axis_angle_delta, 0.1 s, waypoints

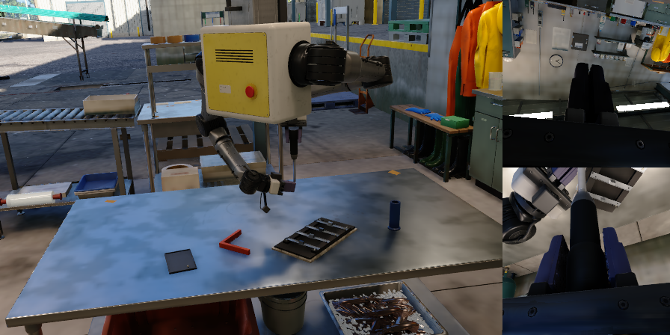R 300 101 360, -22 -15 -96, 57 -82 0, 34. L 289 109 169, 84 -48 -26, 50 87 0, 2. Base. Camera -1060 -1007 819, 68 67 -31, 69 -72 -5

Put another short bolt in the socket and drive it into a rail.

right position: 0.0 0.0 -0.2; rotation: 0.63 0.60 -0.49 0.1; gripper: 0.0
left position: 0.0 -0.2 0.1; rotation: -0.45 -0.89 0.00 2.9; gripper: 0.3
base: 0.0 0.0 0.0
